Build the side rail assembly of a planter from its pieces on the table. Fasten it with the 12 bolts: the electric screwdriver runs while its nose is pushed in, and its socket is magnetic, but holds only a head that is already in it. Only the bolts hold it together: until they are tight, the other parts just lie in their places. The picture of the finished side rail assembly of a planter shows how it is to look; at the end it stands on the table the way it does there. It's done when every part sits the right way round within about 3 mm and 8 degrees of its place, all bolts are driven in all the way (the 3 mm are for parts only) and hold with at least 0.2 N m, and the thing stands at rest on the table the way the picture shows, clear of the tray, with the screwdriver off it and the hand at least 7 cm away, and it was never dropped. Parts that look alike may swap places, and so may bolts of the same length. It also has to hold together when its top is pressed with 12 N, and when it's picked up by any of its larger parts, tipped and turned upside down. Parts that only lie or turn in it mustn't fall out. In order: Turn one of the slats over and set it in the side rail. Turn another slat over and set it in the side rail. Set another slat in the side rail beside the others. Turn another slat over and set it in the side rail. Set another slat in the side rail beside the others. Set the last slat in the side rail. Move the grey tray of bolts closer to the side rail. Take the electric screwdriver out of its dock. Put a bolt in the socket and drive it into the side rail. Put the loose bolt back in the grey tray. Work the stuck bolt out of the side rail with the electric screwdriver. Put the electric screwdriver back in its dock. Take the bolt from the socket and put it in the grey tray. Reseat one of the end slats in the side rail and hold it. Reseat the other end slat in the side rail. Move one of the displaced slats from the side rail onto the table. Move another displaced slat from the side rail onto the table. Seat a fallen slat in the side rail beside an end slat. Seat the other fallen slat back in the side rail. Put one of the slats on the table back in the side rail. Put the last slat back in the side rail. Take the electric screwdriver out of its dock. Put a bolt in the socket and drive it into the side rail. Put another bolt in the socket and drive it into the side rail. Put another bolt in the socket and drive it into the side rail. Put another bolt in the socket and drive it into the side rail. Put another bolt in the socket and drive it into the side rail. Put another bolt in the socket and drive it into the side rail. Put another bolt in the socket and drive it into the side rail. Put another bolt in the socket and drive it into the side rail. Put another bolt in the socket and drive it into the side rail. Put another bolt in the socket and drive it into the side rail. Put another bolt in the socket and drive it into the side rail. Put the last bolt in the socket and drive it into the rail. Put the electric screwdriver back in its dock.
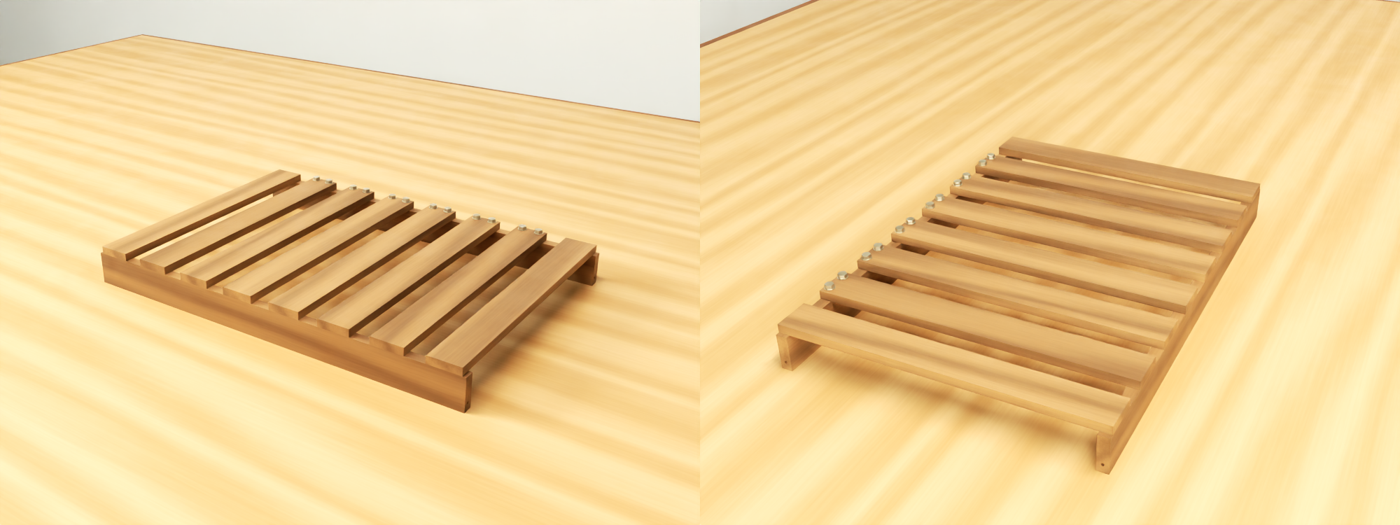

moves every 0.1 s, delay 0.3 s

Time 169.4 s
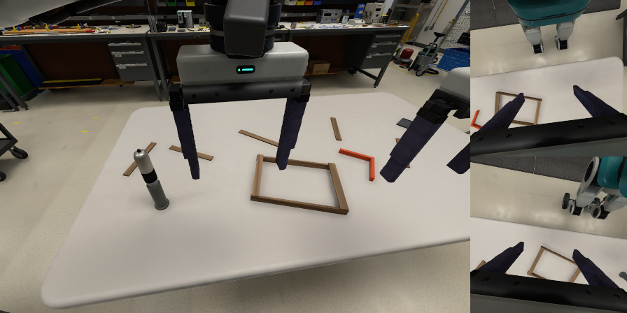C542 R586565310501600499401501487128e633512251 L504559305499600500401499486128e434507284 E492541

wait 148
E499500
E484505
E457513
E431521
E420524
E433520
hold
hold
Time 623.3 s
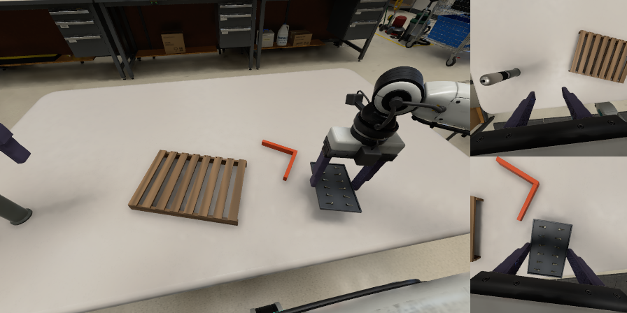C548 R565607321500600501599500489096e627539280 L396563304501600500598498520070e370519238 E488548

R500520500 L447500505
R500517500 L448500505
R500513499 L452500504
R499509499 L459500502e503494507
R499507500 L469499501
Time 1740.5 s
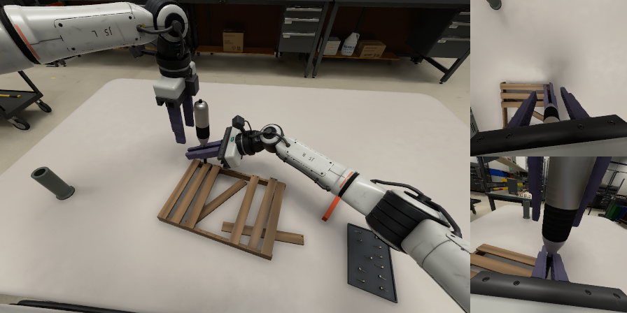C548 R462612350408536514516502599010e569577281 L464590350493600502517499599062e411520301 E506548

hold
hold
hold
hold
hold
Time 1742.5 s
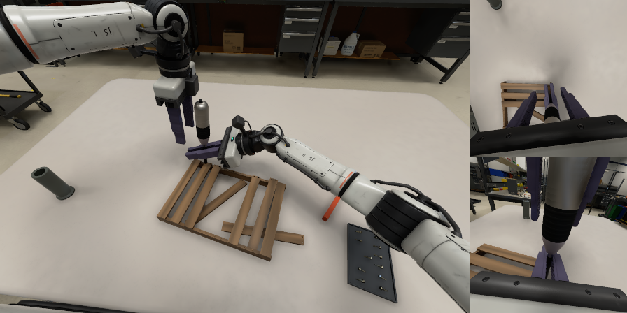C548 R462612350408536515516502599010e569577281 L464590350493600502517499599062e411520301 E506548

hold
hold
hold
hold
hold
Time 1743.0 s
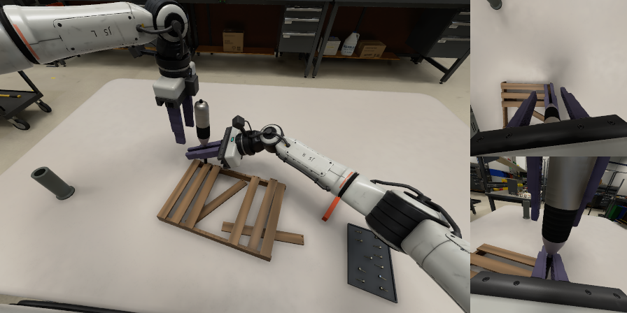C548 R462612350408536514516502599010e569577281 L464590350493600502517499599062e411520301 E506548

hold
L502499500500500501500
L506499499500500502500
L509500498500500503500
L512501498501500504500
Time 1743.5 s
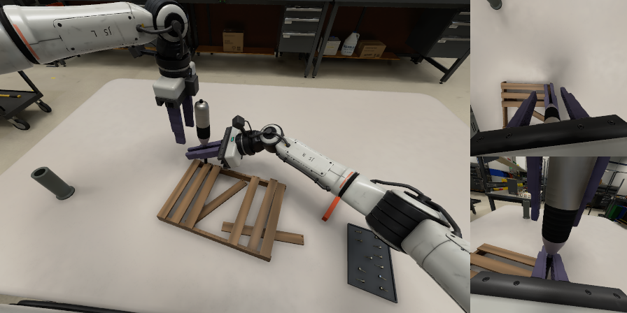C548 R462612350408537514516502599010e569577281 L464590350493600502517499599062e411520301 E506548

L514501498501500504500
L515500497500500504500
L514500498500500504500
L513500498500500504500
L512499498501500504500
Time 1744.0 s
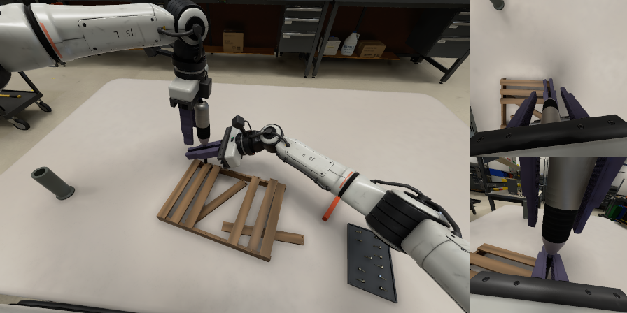C548 R462612350408537514516502599010e569577281 L470590349487599503517500599062e418520303 E506548

L510499498501500503500
L508499498500500502500
L504500499
hold
L500500500
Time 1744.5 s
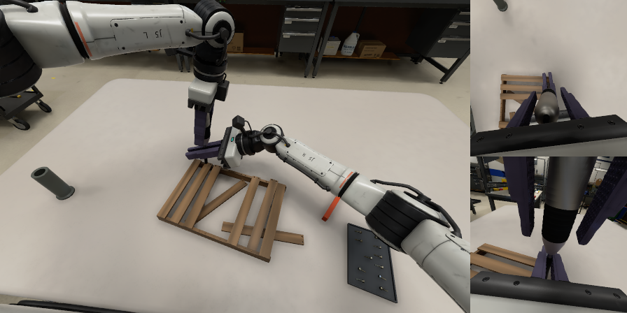C548 R462612350408536514516502599010e569577281 L477590348480598503517500599062e427519304 E506548

L500500500500500500460
L501500500500500500460
L500500500500500500460
hold
L500499500500500500460
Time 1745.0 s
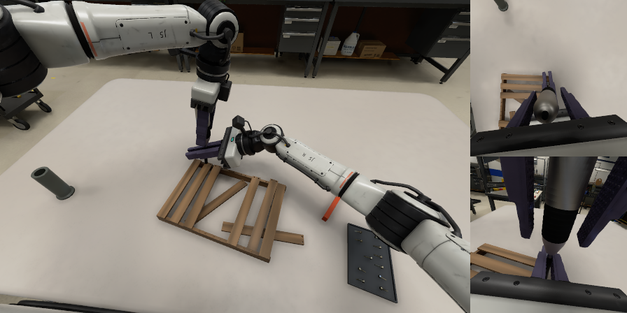C548 R462612350408536514516502599010e569577281 L478590348480598503517501599062e429519305 E506548

L500499500500500500464
hold
hold
hold
hold
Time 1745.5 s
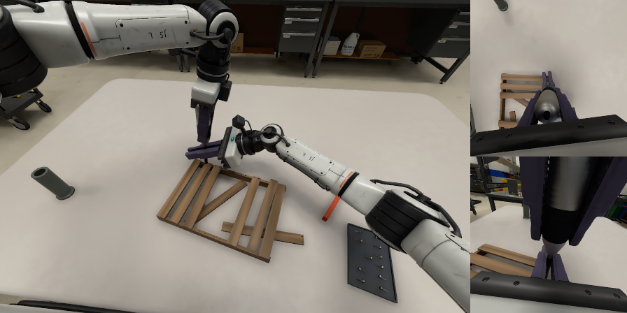C548 R462612350408536514516503599010e569577281 L478590348480598503517500599036e429519305 E506548

hold
hold
L500500499500500500500
hold
hold
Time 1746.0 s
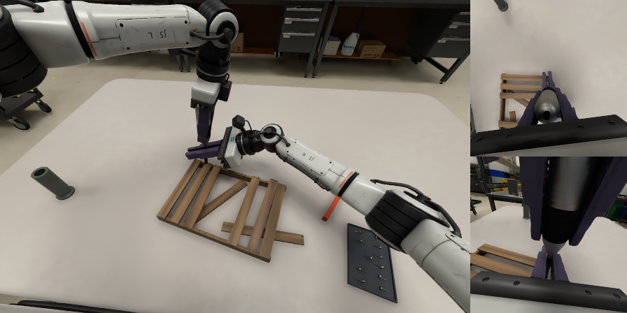C548 R462612350408536514516503599010e569577281 L478590348480598503517500599036e429519305 E506548

hold
hold
hold
hold
hold
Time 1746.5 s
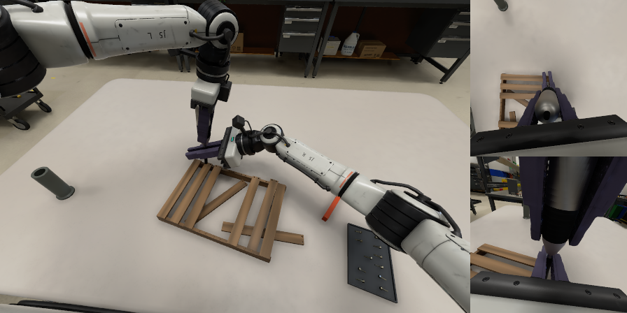C548 R462612350408537514516503599010e569577281 L478590348480598503517500599036e428519305 E506548

hold
hold
hold
hold
hold
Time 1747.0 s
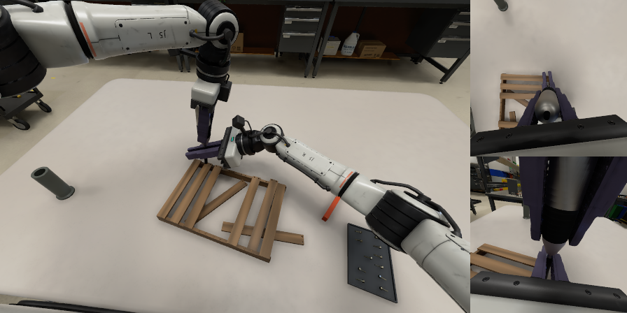C548 R462612350408536514516503599010e569577281 L478590348480598503517500599036e428519305 E506548

hold
hold
hold
hold
hold
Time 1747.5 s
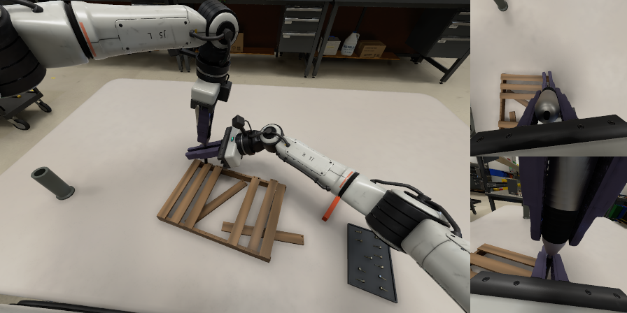C548 R462612350408537514516503599010e569577281 L478590348480598503517500599036e428519305 E506548

hold
hold
hold
hold
hold
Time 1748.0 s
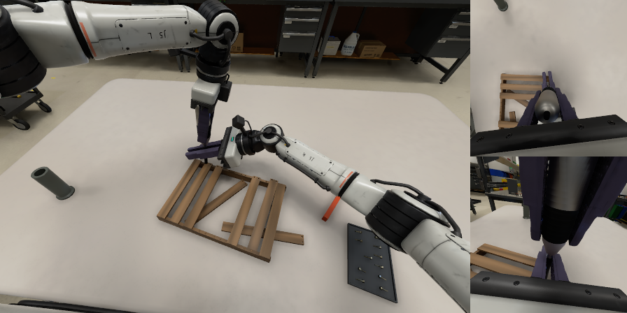C548 R462612350408537514516503599010e569577281 L478590348480598504517500599036e428519305 E506548

hold
hold
hold
hold
hold
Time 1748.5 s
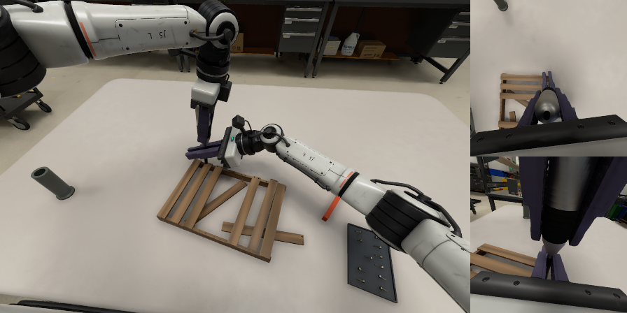C548 R462612350408537514516503599010e569577281 L478590348480598504517500599036e428519305 E506548

hold
hold
hold
hold
hold
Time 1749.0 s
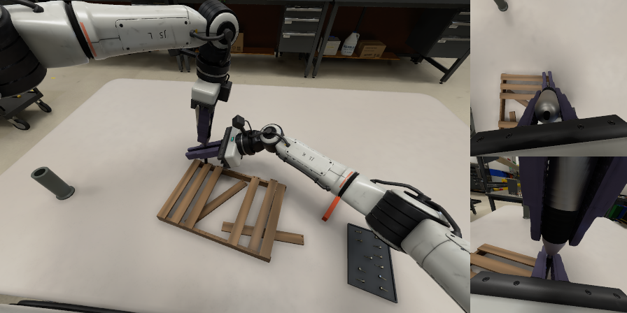C548 R462612350408537514516503599010e569577281 L478590348480598504517500599036e429519305 E506548

hold
hold
hold
hold
hold
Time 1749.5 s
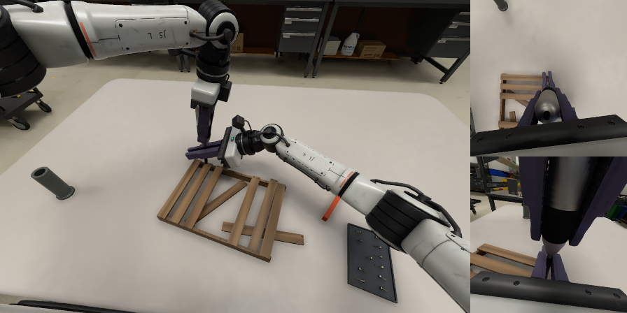C548 R462612350408537514516503599010e569577281 L478590348480598504517500599036e428519305 E506548

hold
hold
hold
hold
hold
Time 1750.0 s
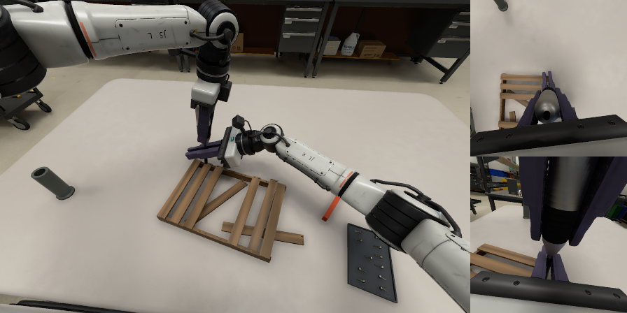C548 R462612350408537514516503599010e569577281 L478590348480598503517500599036e428519305 E506548

hold
hold
hold
hold
L500500500
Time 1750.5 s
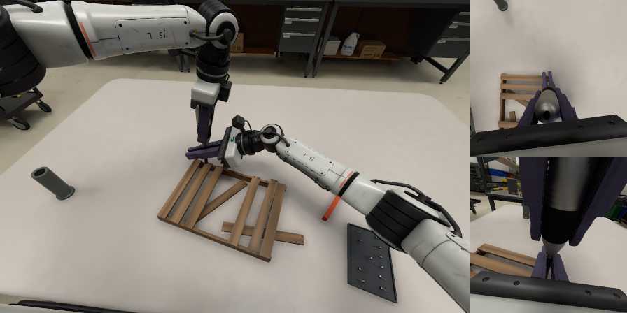C548 R462612350408537514516502599010e569577281 L478590348480598504517500599036e428519305 E506548

hold
hold
hold
hold
hold
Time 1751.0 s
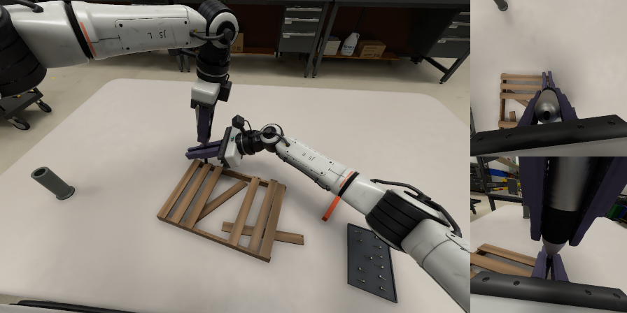C548 R462612350408537514516503599010e569577281 L478590348480598503517500599036e428519305 E506548

hold
hold
hold
hold
hold
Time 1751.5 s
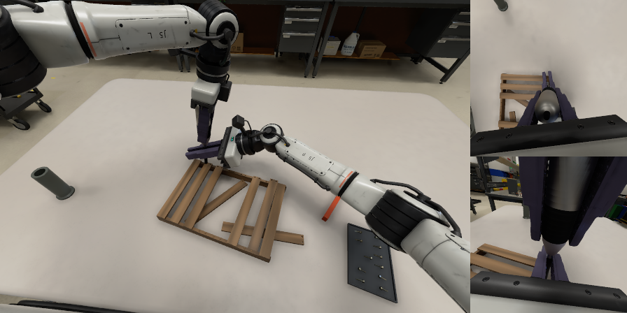C548 R462612350408537514516503599010e569577281 L478590348480598503517500599036e429519305 E506548

hold
hold
hold
hold
hold
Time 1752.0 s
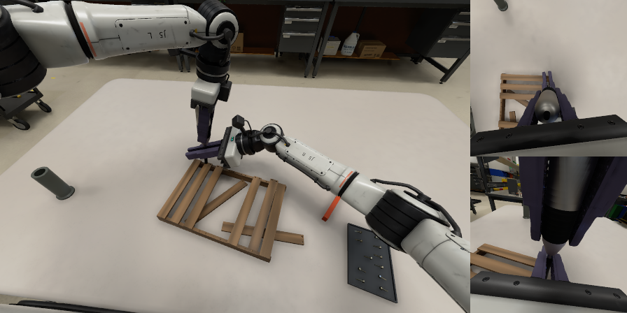C548 R462612350408537514516503599010e569577281 L478590348480598503517500599036e428519305 E506548

hold
hold
hold
hold
hold
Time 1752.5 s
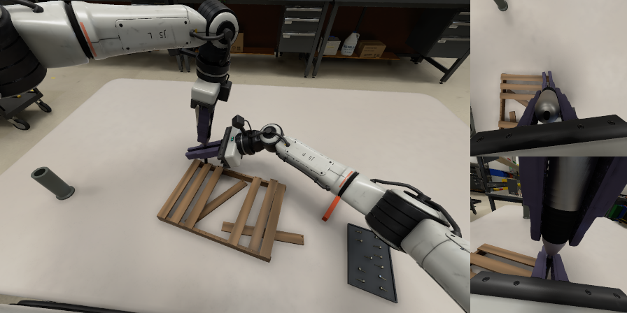C548 R462612350408537514516503599010e569577281 L478590348480598503517500599036e428519305 E506548

hold
hold
hold
hold
hold
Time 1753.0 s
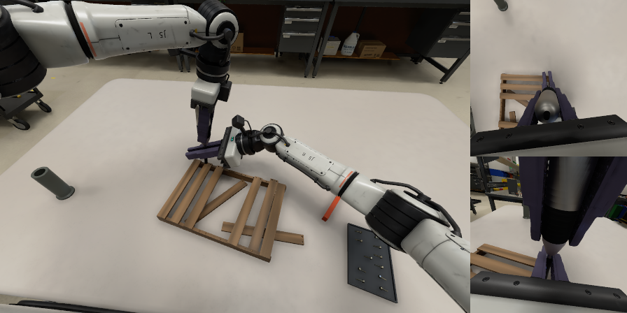C548 R462612350408537514516503599010e569577281 L478590348480598503517500599036e428519305 E506548

hold
hold
hold
hold
hold
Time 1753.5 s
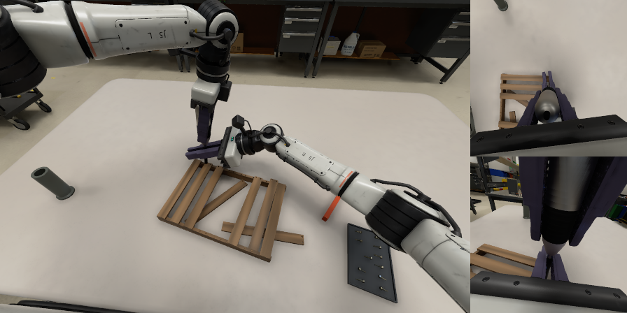C548 R462612350408537514516503599010e569577281 L478590348480598503517500599036e428519305 E506548

hold
hold
L500499500500500500514
L500499500500500500512
hold
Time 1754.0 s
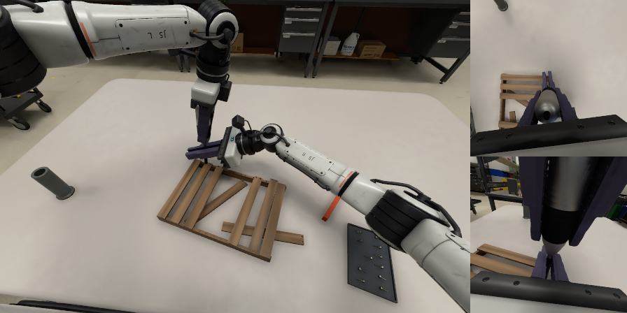C548 R462612350408537514516503599010e569577281 L478590348480598503517500599036e428519305 E506548

hold
hold
L501501499499501498500
L501501499498503494500
L501500500498504492500
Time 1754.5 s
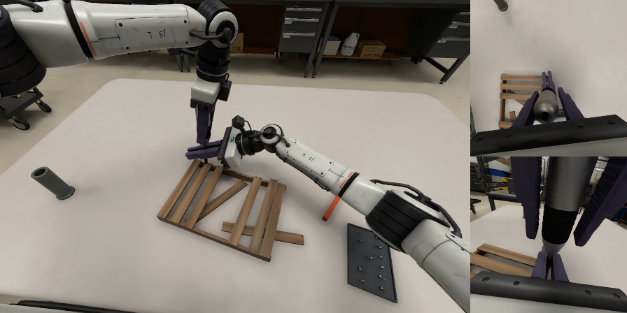C548 R462612350408537515516502599010e569577281 L478590348480598503517500599048e428519305 E506548

L501500500498505491500
L501500499499504493500
hold
hold
L500500500499500500460
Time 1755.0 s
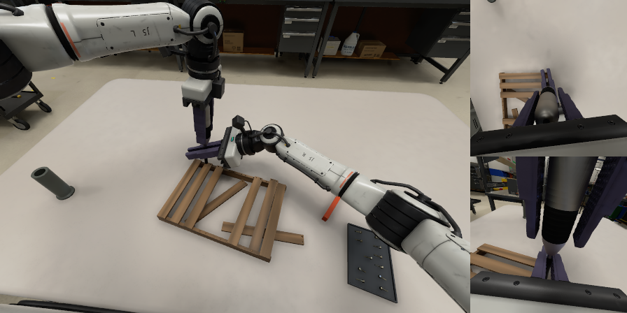C548 R462612350408537515516502599010e569577281 L478590348492600501524501597048e423520304 E506548

L500500500499500500460
L500500500500500500460
L500499500501500500460
L500499500500500500490
L500499500500500500490
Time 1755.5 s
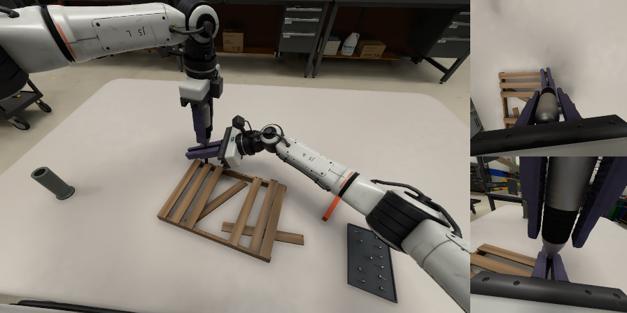C548 R462612350408537515517503599010e569577281 L478590348493600501524501597036e422521304 E506548

L500500500500500500490
hold
hold
hold
hold
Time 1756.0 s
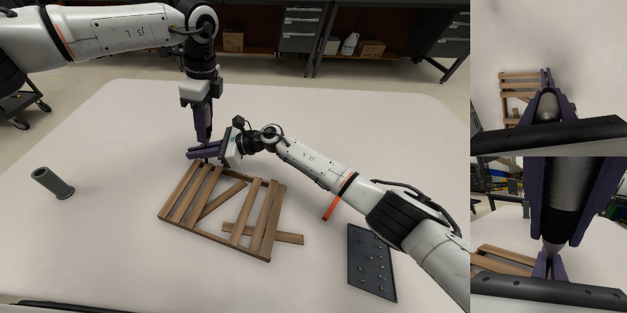C548 R462612350408537514516502599010e569577281 L478590348493600501524500597036e421521304 E506548

hold
hold
hold
hold
hold
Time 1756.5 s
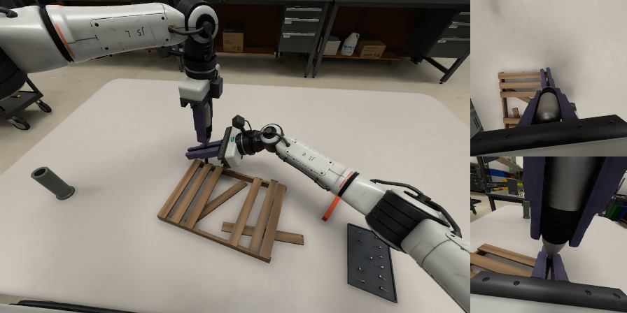C548 R462612350408537514516503599010e569577281 L478590348494600501524500597036e421521304 E506548

hold
hold
hold
hold
hold
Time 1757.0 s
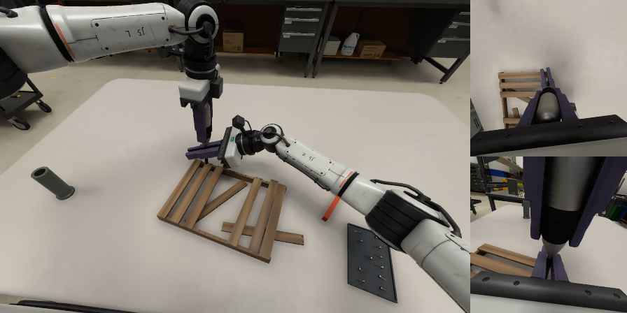C548 R462612350408536514516503599010e569577281 L478590348493600501524500597036e421521304 E506548

hold
hold
hold
hold
hold
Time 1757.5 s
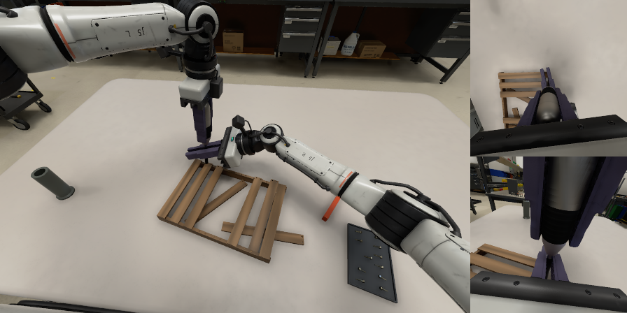C548 R462612350408536514516503599010e569577281 L478590348493600501524500597036e421521304 E506548

hold
hold
hold
hold
hold
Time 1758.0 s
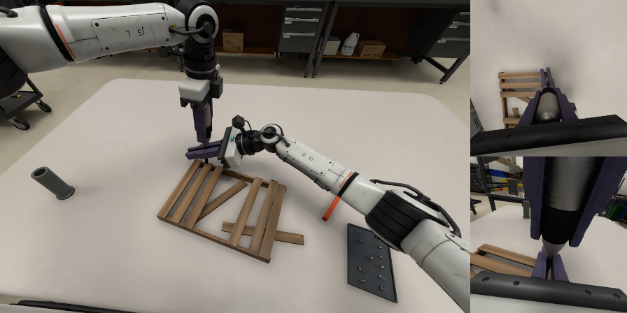C548 R462612350408536514516503599010e569577281 L478590348493600501524501597036e421521304 E506548

hold
hold
hold
hold
hold
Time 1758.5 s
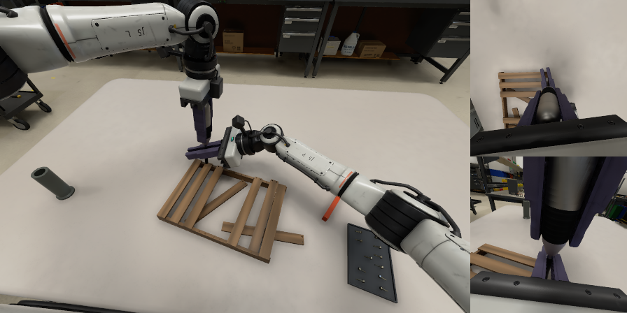C548 R462612350408537514516503599010e569577281 L478590348493600501524500597036e421521304 E506548

hold
hold
hold
hold
hold
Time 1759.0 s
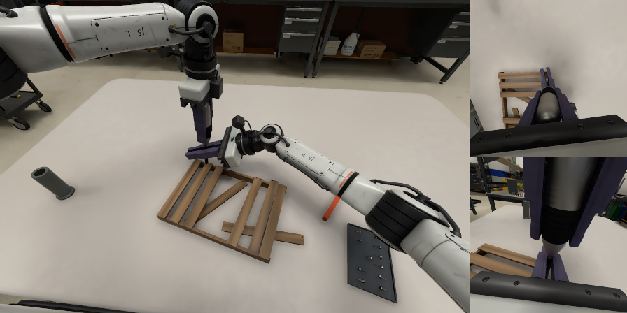C548 R462612350408537514516503599010e569577281 L478590348494600501524500597036e421521304 E506548

hold
hold
hold
hold
hold
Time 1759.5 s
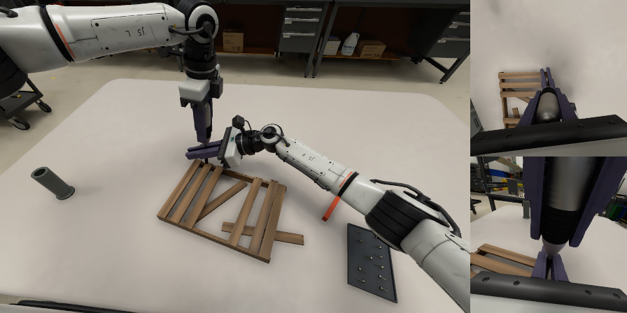C548 R462612350408536514516503599010e569577281 L478590348493600501524501597036e421521304 E506548

hold
hold
hold
hold
hold
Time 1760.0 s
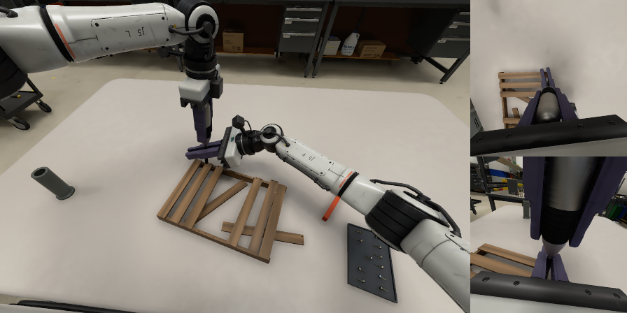C548 R462612350408537514516503599010e569577281 L478590348493600501524500597036e421521304 E506548

hold
hold
hold
hold
hold
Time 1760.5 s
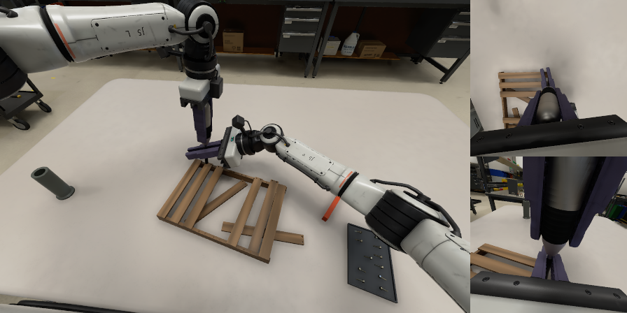C548 R462612350408537514516503599010e569577281 L478590348493600501524500597036e421521304 E506548

hold
hold
hold
hold
hold
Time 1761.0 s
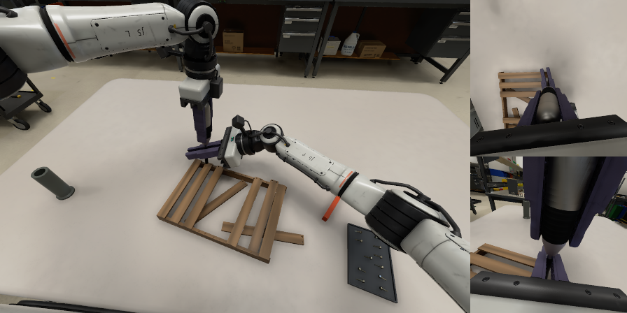C548 R462612350408537514516503599010e569577281 L478590348494600501524500597036e421521304 E506548

hold
hold
hold
hold
hold
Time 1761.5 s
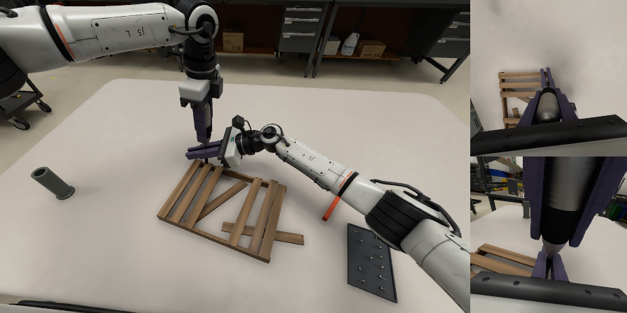C548 R462612350408537514516503599010e569577281 L478590348493600501524500597036e421521304 E506548

hold
hold
hold
hold
hold
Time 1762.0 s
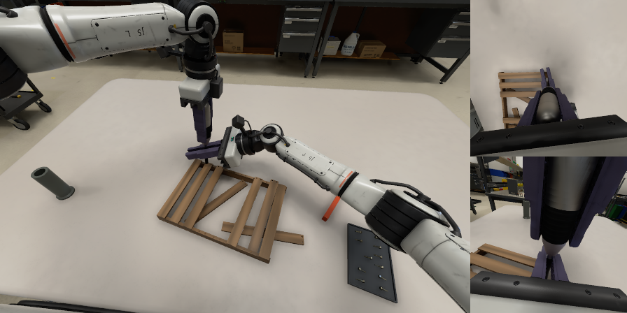C548 R462612350408537514516503599010e569577281 L478590348494600501524500597036e421521304 E506548

hold
hold
hold
hold
hold
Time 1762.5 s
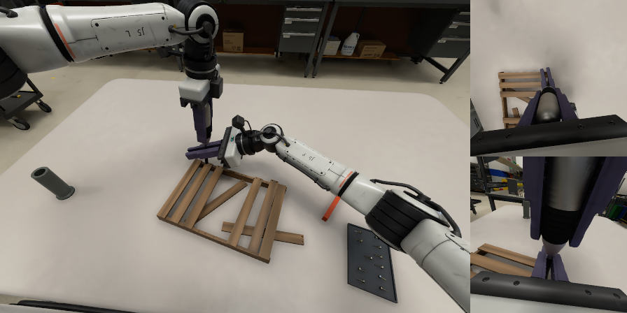C548 R462612350408537514516503599010e569577281 L478590348494600501524500597036e421521304 E506548

hold
hold
hold
R501499500501500499530
hold
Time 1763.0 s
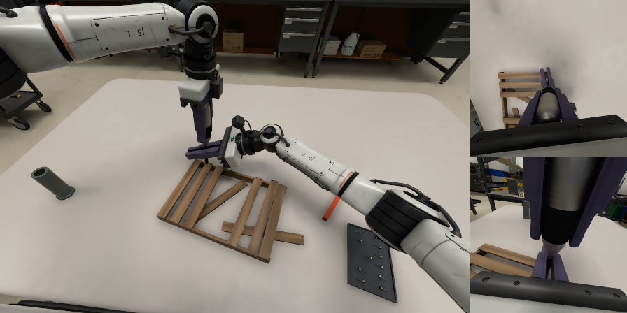C548 R462612350408537514516503599010e569577281 L478590348494600501524500597036e421521304 E506548

hold
hold
hold
hold
hold
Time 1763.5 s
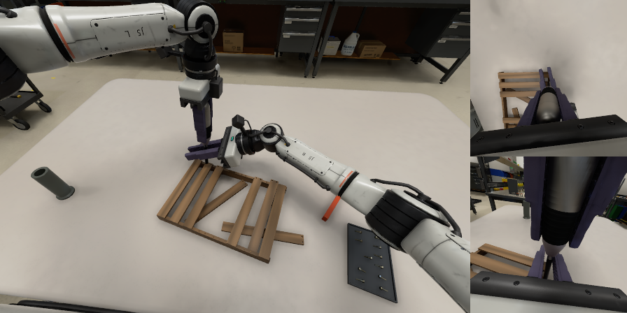C548 R462611350408537514516502599029e569577281 L478590348494600501524500597036e421521304 E506548

R502500499
R504498499
R510496498
R516493498
R520492497
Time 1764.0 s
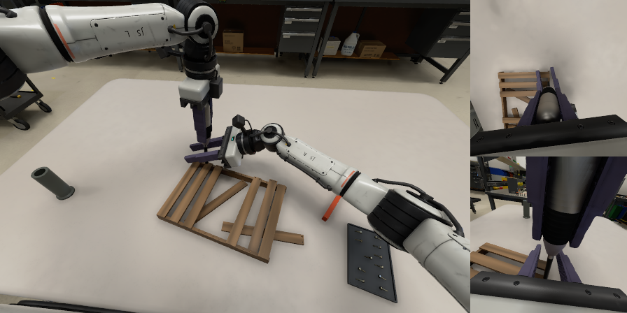C548 R463611350408537515516501599040e570577281 L478590348494600502524500597036e421521304 E506548

R521492495499501499460
R521496492498503497500
R519502488498505494500
R515507484497507491500
R511510481497509488500
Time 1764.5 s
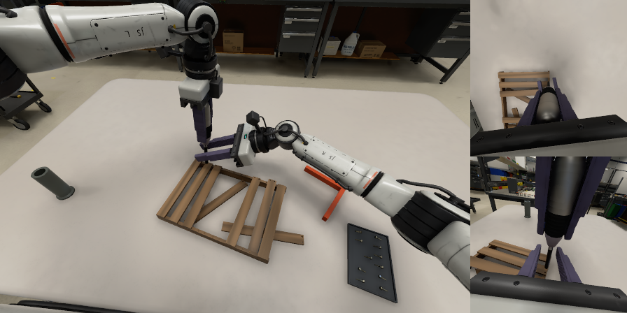C548 R471608348409538515517502598040e579576279 L478590348494600502524500597036e421521304 E506548

R505513477496507489500
R500511483497506493500e507480505
R497507495499504496500
R492505500500502498500
R490504502
